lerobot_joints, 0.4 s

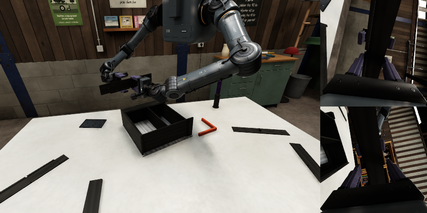R joints 30 38 -53 86 -37 44 119, 461 -20 304, 0 100 6, 0 -6 100, 72. L joints 45 48 -85 100 -5 38 -44, 411 7 306, 0 -100 -1, -1 -1 100, 53. Torso joints 556. Base. Camera 822 723 581, -56 -68 -46, -77 64 -2
{"right_j1.pos": 30.3, "right_j2.pos": 37.6, "right_j3.pos": -53.0, "right_j4.pos": 86.2, "right_j5.pos": -36.7, "right_j6.pos": 43.8, "right_j7.pos": 118.7, "right_grip.pos": 77, "left_j1.pos": 45.2, "left_j2.pos": 48.4, "left_j3.pos": -85.2, "left_j4.pos": 100.2, "left_j5.pos": -4.5, "left_j6.pos": 38.0, "left_j7.pos": -44.4, "left_grip.pos": 57, "t1.pos": 555.9, "forward.pos": 0.0, "left.pos": 0.0, "turn_left.pos": 0.0}

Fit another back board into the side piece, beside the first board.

{"right_j1.pos": 30.5, "right_j2.pos": 36.6, "right_j3.pos": -53.0, "right_j4.pos": 86.2, "right_j5.pos": -36.6, "right_j6.pos": 42.7, "right_j7.pos": 118.9, "right_grip.pos": 77, "left_j1.pos": 45.2, "left_j2.pos": 48.4, "left_j3.pos": -85.2, "left_j4.pos": 100.1, "left_j5.pos": -4.5, "left_j6.pos": 38.0, "left_j7.pos": -44.4, "left_grip.pos": 45, "t1.pos": 555.9, "forward.pos": 0.0, "left.pos": -0.1, "turn_left.pos": 0.0}
